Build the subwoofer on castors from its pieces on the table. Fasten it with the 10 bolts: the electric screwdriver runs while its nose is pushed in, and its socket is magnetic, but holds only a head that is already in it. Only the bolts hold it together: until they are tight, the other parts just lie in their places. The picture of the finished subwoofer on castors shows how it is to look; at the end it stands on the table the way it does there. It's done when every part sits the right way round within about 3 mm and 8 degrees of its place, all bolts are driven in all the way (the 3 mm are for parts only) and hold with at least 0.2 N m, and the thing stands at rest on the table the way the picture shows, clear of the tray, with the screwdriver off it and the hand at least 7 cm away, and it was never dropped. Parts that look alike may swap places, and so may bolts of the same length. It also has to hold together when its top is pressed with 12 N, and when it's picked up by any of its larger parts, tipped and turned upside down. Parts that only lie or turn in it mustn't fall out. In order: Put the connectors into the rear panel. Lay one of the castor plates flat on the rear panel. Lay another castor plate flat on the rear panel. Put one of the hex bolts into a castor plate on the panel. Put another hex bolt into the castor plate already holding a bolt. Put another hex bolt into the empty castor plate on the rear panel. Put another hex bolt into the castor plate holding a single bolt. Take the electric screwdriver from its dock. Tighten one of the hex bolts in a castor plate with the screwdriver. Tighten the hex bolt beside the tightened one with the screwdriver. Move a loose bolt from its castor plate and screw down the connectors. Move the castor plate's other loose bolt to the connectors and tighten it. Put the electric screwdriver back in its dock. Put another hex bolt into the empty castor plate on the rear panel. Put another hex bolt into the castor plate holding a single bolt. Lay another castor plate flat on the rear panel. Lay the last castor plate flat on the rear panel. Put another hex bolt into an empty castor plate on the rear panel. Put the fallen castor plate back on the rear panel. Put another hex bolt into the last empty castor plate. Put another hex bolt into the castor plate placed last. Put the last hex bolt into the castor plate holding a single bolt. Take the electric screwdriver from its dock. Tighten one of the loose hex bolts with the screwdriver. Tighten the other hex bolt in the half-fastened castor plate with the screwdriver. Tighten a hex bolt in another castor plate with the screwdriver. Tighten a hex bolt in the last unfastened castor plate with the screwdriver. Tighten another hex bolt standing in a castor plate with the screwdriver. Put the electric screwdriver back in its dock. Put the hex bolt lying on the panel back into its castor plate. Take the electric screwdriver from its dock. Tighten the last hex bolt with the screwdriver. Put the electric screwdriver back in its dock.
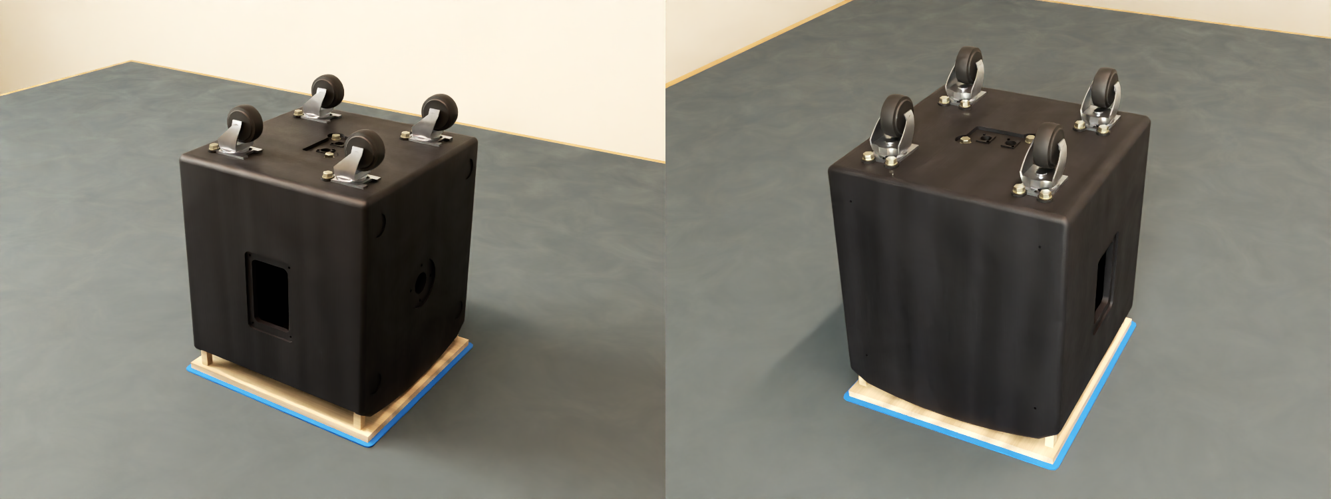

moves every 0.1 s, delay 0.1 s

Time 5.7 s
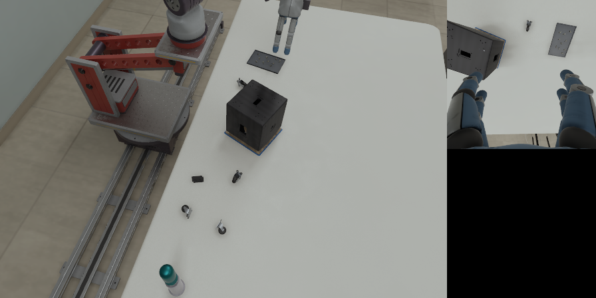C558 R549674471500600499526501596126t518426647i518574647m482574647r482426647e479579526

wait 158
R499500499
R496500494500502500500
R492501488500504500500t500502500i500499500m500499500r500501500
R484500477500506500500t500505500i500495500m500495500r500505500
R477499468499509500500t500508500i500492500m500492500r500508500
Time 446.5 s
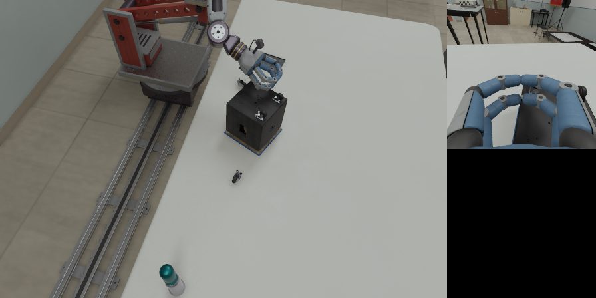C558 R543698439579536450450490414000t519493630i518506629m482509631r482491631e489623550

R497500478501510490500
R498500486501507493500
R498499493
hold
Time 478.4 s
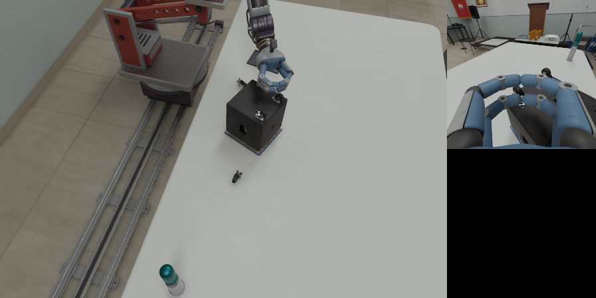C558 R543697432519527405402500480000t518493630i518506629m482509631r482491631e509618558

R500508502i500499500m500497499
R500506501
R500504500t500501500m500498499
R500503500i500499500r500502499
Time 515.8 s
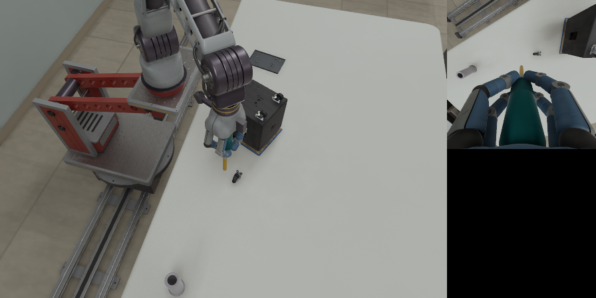C558 R501670362500600499562501578007t519489645i518512646m482511645r482490645e458583442

R523493547i501481491m501482491r501518491
R523495547i501481491m501482491r501518491
R522497546t499510495i501481491m501483491r501518491
R522497546i501482491m501483491r501517491
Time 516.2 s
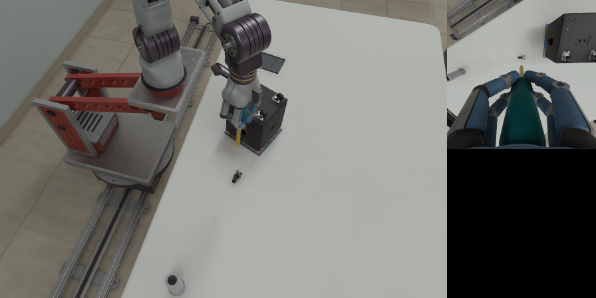C558 R511668382500600499562501578007t519489645i518512646m482511645r482490645e456579454

R523499546i501482491m501483491r501518491
R522500546t499511495i501481491m501482491r501518491
R520500543i501481491m501482491r501518491
R517500536i501481491m501482491r501518491
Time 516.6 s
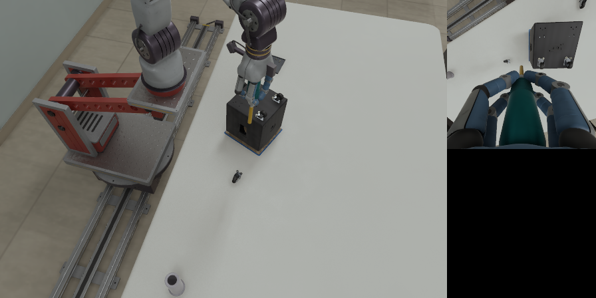C558 R520668401500600499562501578007t519489645i518512646m482511645r482490645e454577463

R512499525i501481491m501482491r501518491
R507499514i501481491m501482491r501518491
R503499506i501481491m501482491r501518491
Ri501482491m501483491r501518491
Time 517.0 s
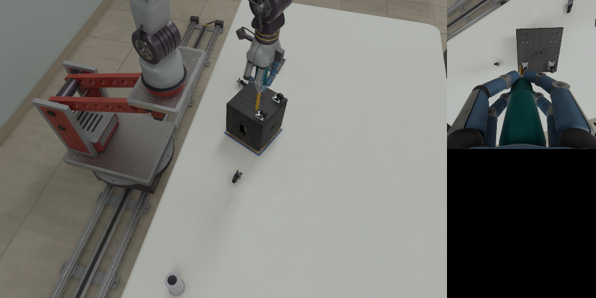C558 R525668413500600499562501578006t519489645i518512646m482511645r482490645e452577466

Rt499510495i501482491m501483491r501518491
Ri501482491m501483491r501518491
Ri501481491m501483491r501518490
Rt499511495i501481491m501482491r501518490
Ri501481491m501482491r501519490
Ri501481491m501482491r501519490
Ri501481491m501482491r501518491
Ri502481491m501482491r501518491
Ri502481491m502482491r501518491
Ri502481491m502483491r502518490
Rt499510495i502482491m502483491r502518490
Ri502482491m502483491r502518490
Ri502481491m502482491r502518490
Rt499511495i502481491m502482491r502519490
Ri502481491m502482491r502519490
Ri502481491m502482491r502518490
Ri502481491m502482491r502518490
Ri502481491m502482491r502518490
Ri502481491m502482491r502518490
Ri502481491m502482491r502518490
Ri502481491m502482491r502518490
Ri502482491m502483491r502518490
Rt499510495i502482491m502483491r502518490
Ri502482491m502483491r502518490
R500500500t499511495i500481491r500517492
R500505500i500480490m500482491
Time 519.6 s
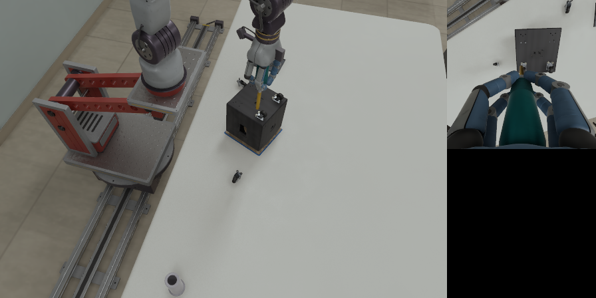C558 R525668413500600500562500578006t519489645i518512646m482511645r482490645e452577466

R500509501
R500510501501500500500
R499510501i500481491
R499510500
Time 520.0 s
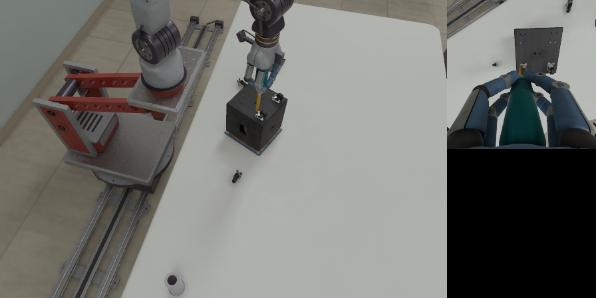C558 R525671413500600500562500578006t519489645i518511646m482511645r482490645e453577466

R499508500500500499500m500483492
R500506500
R500504500
hold
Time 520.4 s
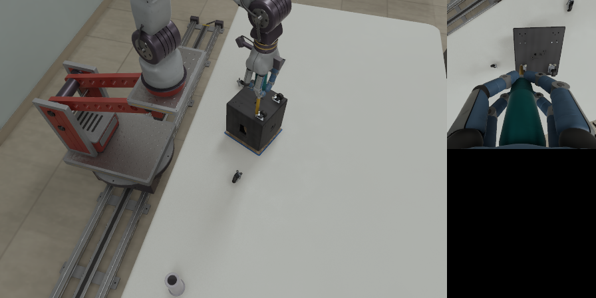C558 R525675413501600501562499578006t519489645i518511646m482511645r482490645e454577465

hold
Rr500516492
hold
Ri500482491
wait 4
R499501500
hold
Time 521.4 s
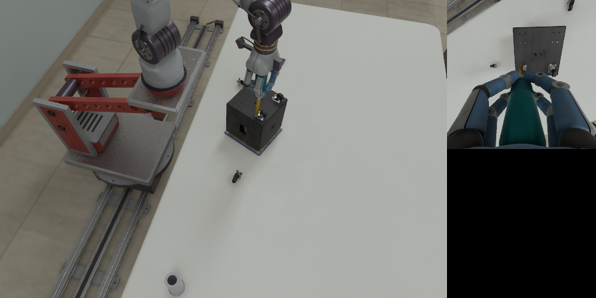C558 R525676413501600501562499578006t519489645i518511646m482511645r482490645e454577465

R499501500
hold
R500500500
R500501500
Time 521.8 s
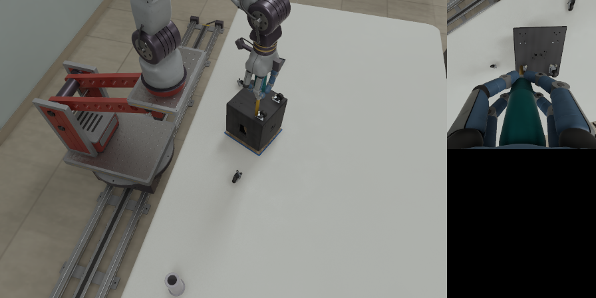C558 R525676413501600501562499578006t519489645i518511646m482511645r482490645e454577465

hold
R500501500
hold
R500502500
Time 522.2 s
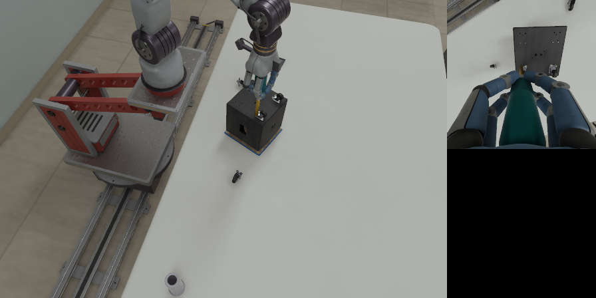C558 R525677413501600501562499578006t519489645i518511646m482511645r482490645e454577465

hold
R500503500
hold
R500503500
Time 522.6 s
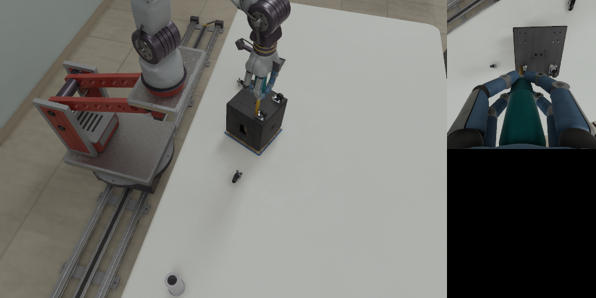C558 R525677413501600501562499578006t519489645i518511646m482511645r482490645e455577464

hold
hold
hold
hold
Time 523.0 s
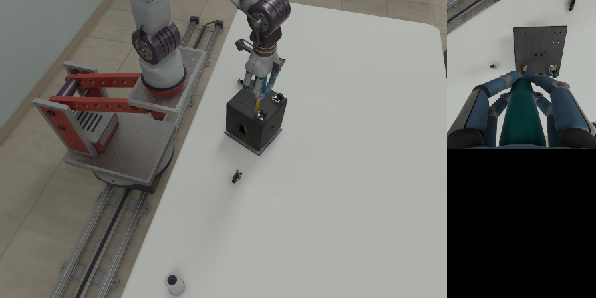C558 R525677413501600501562499578006t519489645i518511646m482511645r482490645e455577464

hold
hold
R500502500
R500503500
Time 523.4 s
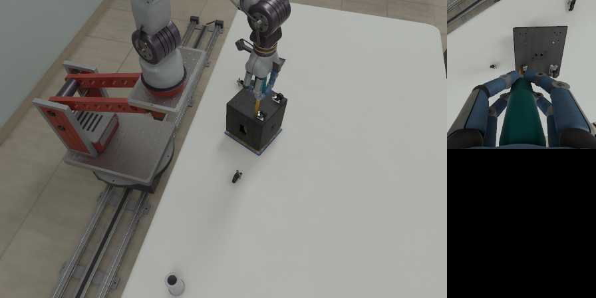C558 R525677413501600501562499578006t519489645i518511646m482510645r482490645e455577464

hold
hold
hold
R500503500
hold
